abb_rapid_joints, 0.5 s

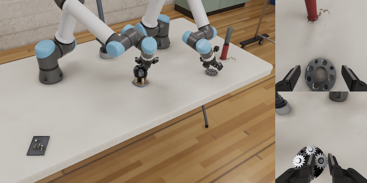R joints 26 24 94 93 57 50, 416 50 144, -55 33 -77, 51 86 0, 31. L joints -5 23 117 132 129 -77, 546 480 51, -16 62 -77, 97 26 1, 85. Camera 1531 -727 985, -66 43 -61, 54 84 1
T_ROB_R: MoveAbsJ [26.2,24.1,93.6,93.2,57.4,49.7], vmax, fine, tool0;
T_ROB_R: g_MoveTo 31.4;
T_ROB_L: MoveAbsJ [-4.8,23.2,117.4,132.4,129.1,-77.0], vmax, fine, tool0;
T_ROB_L: g_MoveTo 85.4;

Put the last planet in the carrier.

T_ROB_R: MoveAbsJ [26.3,24.8,94.5,95.0,57.4,49.8], vmax, fine, tool0;
T_ROB_R: g_MoveTo 19.6;
T_ROB_L: MoveAbsJ [-4.8,23.2,117.4,132.5,129.1,-77.0], vmax, fine, tool0;
